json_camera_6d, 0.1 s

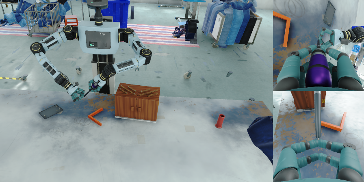R -407 62 1665, 71 68 21, -27 53 -80, 0, tips 19 -5 108, 19 4 108, -19 5 108, -19 -5 108. L -318 -22 1583, -64 52 57, -68 -72 -11, 9, tips 18 12 129, 19 -12 130, -19 -6 129, -19 6 130. Base. Camera 1832, 5 -83 -56
{"right": {"position": [-0.407, 0.062, 1.665], "rotation": [0.652, -0.511, -0.560, -0.273, 0.531, -0.802], "gripper": 0.000, "thumb": [0.019, -0.005, 0.108], "index": [0.019, 0.004, 0.108], "middle": [-0.019, 0.005, 0.108], "ring": [-0.019, -0.005, 0.108]}, "left": {"position": [-0.318, -0.022, 1.583], "rotation": [-0.351, 0.461, -0.815, -0.683, -0.721, -0.114], "gripper": 0.009, "thumb": [0.018, 0.012, 0.129], "index": [0.019, -0.012, 0.130], "middle": [-0.019, -0.006, 0.129], "ring": [-0.019, 0.006, 0.130]}, "base": [0.000, 0.000, 0.000]}

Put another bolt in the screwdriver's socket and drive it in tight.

{"right": {"position": [-0.407, 0.060, 1.664], "rotation": [0.652, -0.512, -0.560, -0.272, 0.531, -0.803], "gripper": 0.000, "thumb": [0.019, 0.002, 0.102], "index": [0.019, -0.006, 0.099], "middle": [-0.019, -0.005, 0.100], "ring": [-0.019, 0.005, 0.100]}, "left": {"position": [-0.318, -0.023, 1.583], "rotation": [-0.351, 0.461, -0.815, -0.684, -0.720, -0.113], "gripper": 0.000, "thumb": [0.016, -0.013, 0.114], "index": [0.024, 0.028, 0.096], "middle": [-0.013, 0.018, 0.113], "ring": [-0.013, -0.020, 0.112]}, "base": [0.000, 0.000, 0.000]}
